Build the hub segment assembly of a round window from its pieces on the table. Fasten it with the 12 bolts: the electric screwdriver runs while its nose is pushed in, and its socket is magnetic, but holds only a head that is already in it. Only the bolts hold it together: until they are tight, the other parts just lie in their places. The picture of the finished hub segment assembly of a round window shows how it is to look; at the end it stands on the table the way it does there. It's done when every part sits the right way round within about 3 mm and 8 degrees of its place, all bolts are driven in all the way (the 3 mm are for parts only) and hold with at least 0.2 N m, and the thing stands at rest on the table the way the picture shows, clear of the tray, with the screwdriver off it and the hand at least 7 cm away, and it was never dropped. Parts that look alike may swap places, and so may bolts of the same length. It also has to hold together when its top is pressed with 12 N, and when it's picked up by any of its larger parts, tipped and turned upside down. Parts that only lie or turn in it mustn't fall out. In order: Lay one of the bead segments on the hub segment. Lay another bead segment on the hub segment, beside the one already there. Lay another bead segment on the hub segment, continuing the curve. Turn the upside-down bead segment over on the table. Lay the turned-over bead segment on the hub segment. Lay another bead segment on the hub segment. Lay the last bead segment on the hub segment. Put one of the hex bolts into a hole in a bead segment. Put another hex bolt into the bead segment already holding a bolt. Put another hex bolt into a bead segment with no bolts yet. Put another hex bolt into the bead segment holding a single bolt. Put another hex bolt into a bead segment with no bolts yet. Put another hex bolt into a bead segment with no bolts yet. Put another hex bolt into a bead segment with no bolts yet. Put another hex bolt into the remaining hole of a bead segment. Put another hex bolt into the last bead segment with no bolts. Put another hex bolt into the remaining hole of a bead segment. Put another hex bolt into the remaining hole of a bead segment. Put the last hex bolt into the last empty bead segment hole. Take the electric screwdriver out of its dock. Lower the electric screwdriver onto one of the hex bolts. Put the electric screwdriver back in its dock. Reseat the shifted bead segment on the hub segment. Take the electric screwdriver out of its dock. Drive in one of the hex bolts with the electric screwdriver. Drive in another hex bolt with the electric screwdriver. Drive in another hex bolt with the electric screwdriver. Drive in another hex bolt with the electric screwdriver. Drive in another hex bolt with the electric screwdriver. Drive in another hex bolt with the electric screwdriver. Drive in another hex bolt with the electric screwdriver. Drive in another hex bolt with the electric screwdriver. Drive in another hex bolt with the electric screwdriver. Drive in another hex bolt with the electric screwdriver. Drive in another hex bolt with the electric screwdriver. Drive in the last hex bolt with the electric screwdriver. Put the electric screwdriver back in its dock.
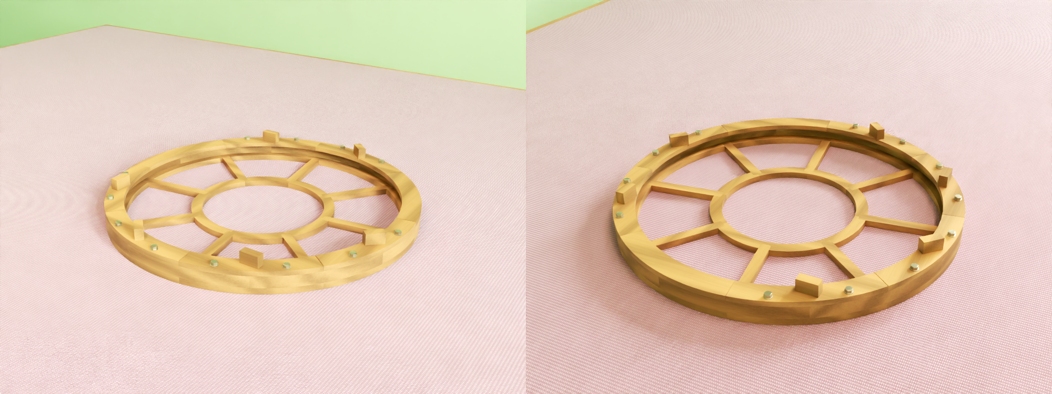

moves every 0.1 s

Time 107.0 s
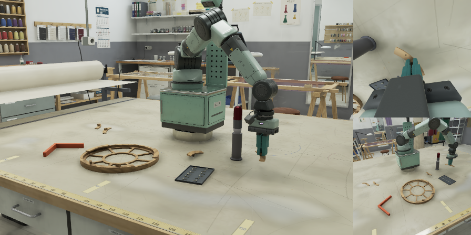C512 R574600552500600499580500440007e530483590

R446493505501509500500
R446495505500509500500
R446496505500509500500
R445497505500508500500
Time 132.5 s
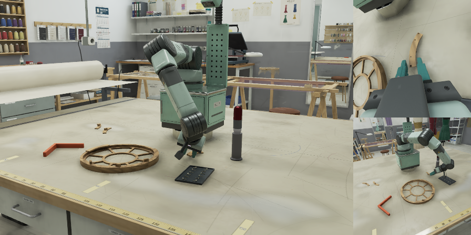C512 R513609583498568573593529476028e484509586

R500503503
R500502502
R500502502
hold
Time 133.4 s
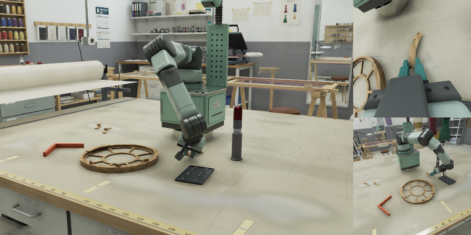C512 R513610584498568573593529477018e484510586

hold
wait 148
R500497500
R500494501
R500493501499500500500
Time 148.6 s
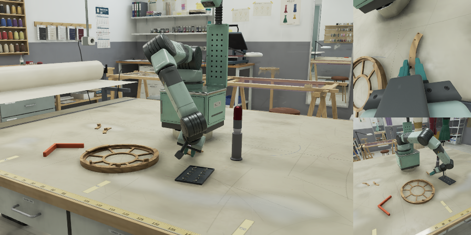C512 R513609584498568573593529476018e484509586

R500494500497500499500
R500494500494501499500
R500493501491502499500
R500491501489504500500
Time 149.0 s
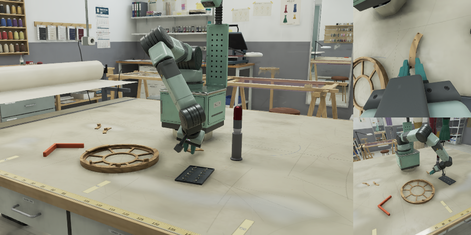C512 R513606584500575566593525472018e481502589

R501491500488506500500
R501490500487509500500
R502489501486511500500
R501488501485513501500
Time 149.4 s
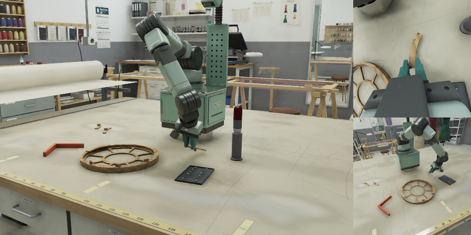C512 R513602585507586550588518456018e477489594

R501490501486514502500
R501491502488515503500
R501491502489516503500
R501492501489516504500
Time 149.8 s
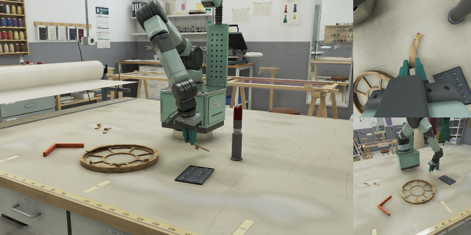C512 R514598585512594531575512435018e476477601

R501493501489516504500
R502493502490515505500
R501493502491516506500
R501493502492516506500
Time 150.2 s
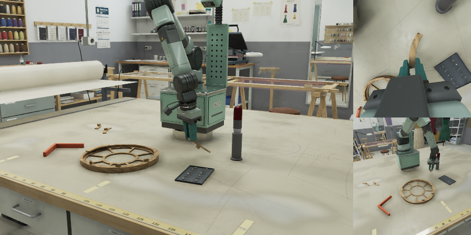C512 R514595586510598515557507418018e483466605

R501494502493517507500
R501494502493517507500
R501494502494516508500
R500495503494516508500
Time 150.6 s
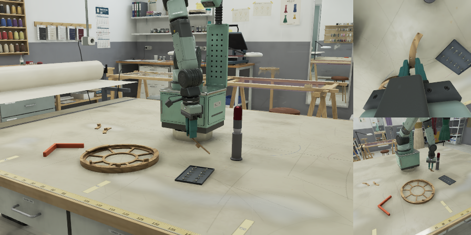C512 R515593587502600504535503406018e498458608

R500496503495517509500
R500496504496517509500
R500496503497517509500
R500496503498517509500
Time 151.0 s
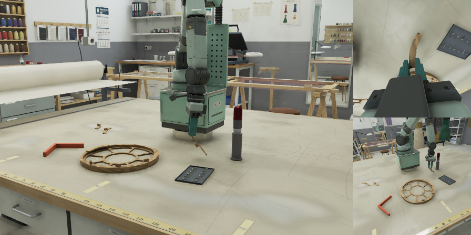C512 R515591588489599499510500401018e517454610

R500497504499517510500
R499497504500517510500
R500498504500517509500
R500498504501517509500
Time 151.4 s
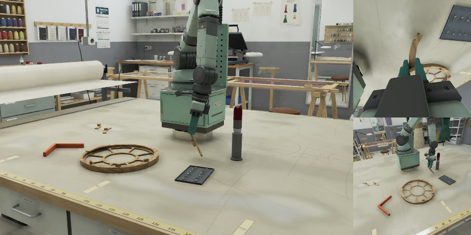C512 R514590590476597503485500401018e530454611

R500498504502518509500e523507500
R499498504503517509500
R500498505503517509500
R500499505504517509500
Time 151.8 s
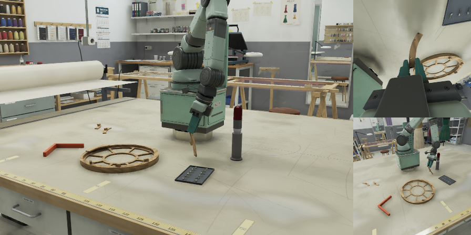C512 R514589592466593514461500408018e538457611

R499499505504517509500
R499499506505517509500
R500500507506516508500
R501501507506516508500
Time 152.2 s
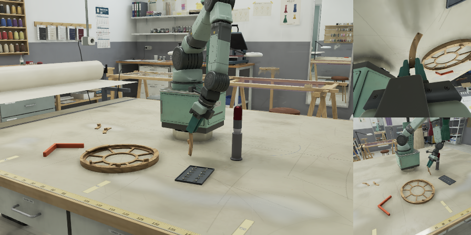C512 R514589594460587530440500420018e542462608

R501501507507516509500
R501500507508516509500
R500501508508516508500
R500502509509515508500
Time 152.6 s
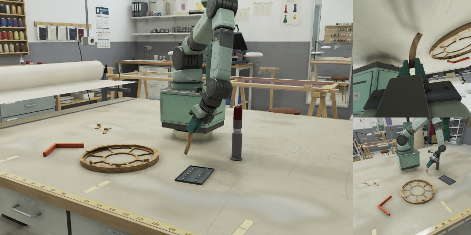C512 R514589597459577549423500436018e543469603

R501503509511515508500
R502503508511513507500
R503503508511511507500
R503504507511508506500
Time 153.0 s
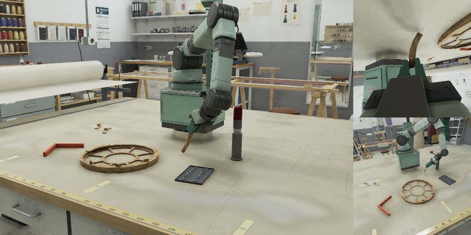C512 R515590601462564567413500451018e544478597

R502504506510506505500
R502504505509504505500
R502503504507502504500
R504503500505501502500
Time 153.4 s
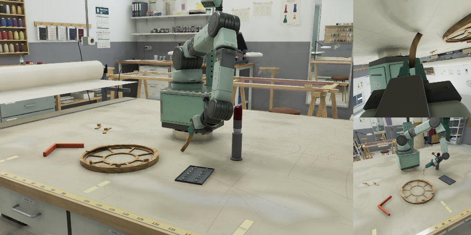C512 R516592603462553576411500455018e544487593

R505504495502501501500
R506506491498501499500
R506507488493500497500
R506507487489500495500
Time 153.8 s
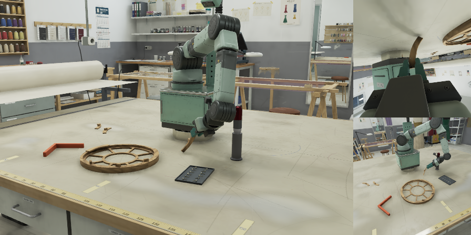C512 R519594598463557574410500456018e544489592

R505507487487500493500
R504507488487500493500
R504507490487500493500
R504506491487500494500
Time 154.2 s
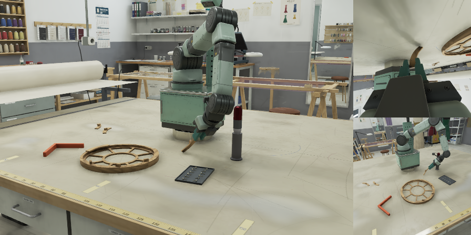C512 R521597594470572562410500456018e542482594

R504506492486500493500
R504506492486500493500
R504505493486500493500
R504505493487500494500
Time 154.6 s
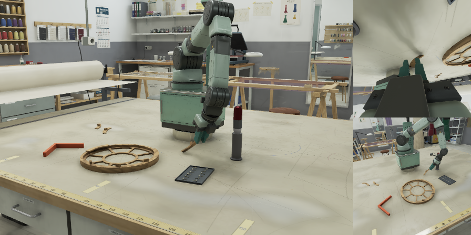C512 R523599591477586546410500456018e540475597

R504505493487500494500
R503506493487500493500
R503506493486500493500
R503506494487500494500
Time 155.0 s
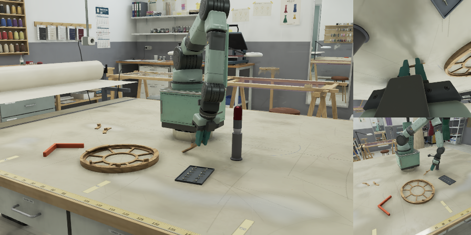C512 R524601588485595529410500456018e536470599

R503507494488500494500
R503508494488500494500
R503508495489500494500
R503509495490500494500
